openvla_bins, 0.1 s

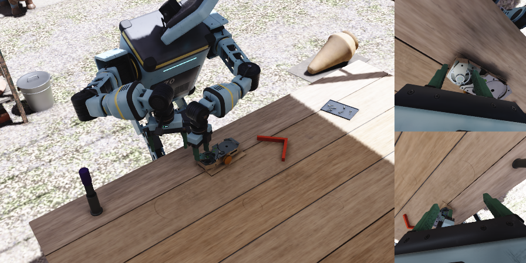R -99 52 1600, 8 78 62, -99 11 -1, 104. L 18 89 1867, 8 78 62, 56 -55 62, 57. Base. Camera 1288, -8 -78 -62

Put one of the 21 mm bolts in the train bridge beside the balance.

128 128 128 128 128 128 240 127 122 123 128 128 128 156 128 128 128
